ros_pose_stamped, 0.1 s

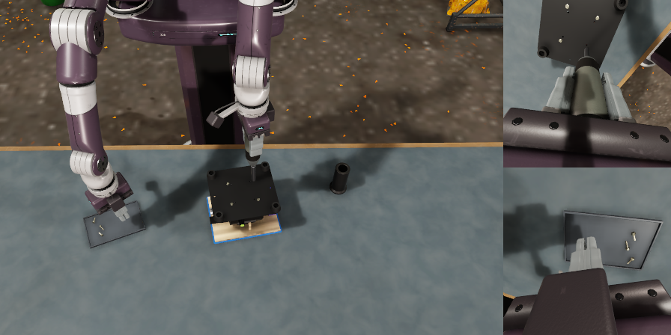R 515 -211 55, 1 10 -99, 59 -80 -8, 2. L 456 127 259, -1 1 -100, -95 -30 1, 35. Base. Camera 1145 117 1101, -59 1 -81, 2 100 -1
right_pose: {position: {x: 0.5152, y: -0.2106, z: 0.0555}, orientation: {x: -0.949, y: -0.310, z: -0.022, w: 0.047}}
right_gripper: {position: 0.0017}
left_pose: {position: {x: 0.4559, y: 0.1270, z: 0.2590}, orientation: {x: 0.807, y: -0.590, z: -0.006, w: 0.001}}
left_gripper: {position: 0.0352}
base: {forward: 0.0000, left: 0.0000, turn_left: 0.000}

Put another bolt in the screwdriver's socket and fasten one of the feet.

right_pose: {position: {x: 0.5046, y: -0.1939, z: 0.0654}, orientation: {x: -0.980, y: -0.172, z: -0.027, w: 0.095}}
right_gripper: {position: 0.0000}
left_pose: {position: {x: 0.4559, y: 0.1275, z: 0.2552}, orientation: {x: 0.807, y: -0.591, z: -0.005, w: -0.001}}
left_gripper: {position: 0.0259}
base: {forward: 0.0000, left: 0.0001, turn_left: 0.000}
